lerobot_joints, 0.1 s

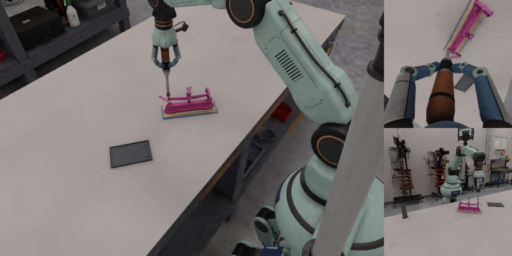R joints 9 39 63 2 67 -146, 613 -92 226, 4 0 -100, -73 68 -3, 22, tips 0 -25 145, 14 7 143, -14 6 144. Torso joints 253. Base. Camera -19 567 836, 42 -54 -73, -79 -61 -1
{"j1.pos": 8.6, "j2.pos": 38.6, "j3.pos": 62.8, "j4.pos": 1.5, "j5.pos": 67.1, "j6.pos": -146.0, "grip.pos": 15, "thumb_x.pos": 0.0, "thumb_y.pos": -25.2, "thumb_z.pos": 145.3, "index_x.pos": 14.2, "index_y.pos": 7.2, "index_z.pos": 143.3, "middle_x.pos": -14.4, "middle_y.pos": 6.4, "middle_z.pos": 144.2, "t1.pos": 253.0, "forward.pos": 0.0, "left.pos": 0.0, "turn_left.pos": 0.0}

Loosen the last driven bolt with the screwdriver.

{"j1.pos": 8.6, "j2.pos": 38.5, "j3.pos": 62.8, "j4.pos": 1.5, "j5.pos": 67.2, "j6.pos": -146.0, "grip.pos": 5, "thumb_x.pos": -1.0, "thumb_y.pos": 5.8, "thumb_z.pos": 127.4, "index_x.pos": -9.8, "index_y.pos": -11.8, "index_z.pos": 124.2, "middle_x.pos": 9.6, "middle_y.pos": -13.6, "middle_z.pos": 123.2, "t1.pos": 253.1, "forward.pos": -0.1, "left.pos": 0.0, "turn_left.pos": 0.0}
